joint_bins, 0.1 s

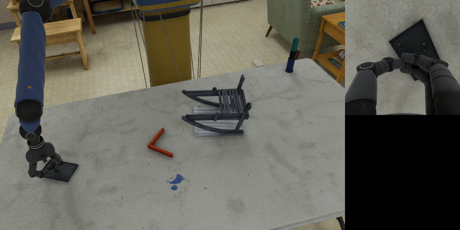R joints 78 45 -119 46 -57 14 -18, 837 -723 29, -2 -8 -100, -45 89 -6, 0, tips 0 -7 157, 15 6 159, -15 5 159. Torso joints 870. Base. Camera 1745 -294 1038, -74 11 -66, 21 98 -7

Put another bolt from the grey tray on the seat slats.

128 129 129 129 127 128 130 24 128 122 129 128 131 128 128 135 128 128 128 128 128
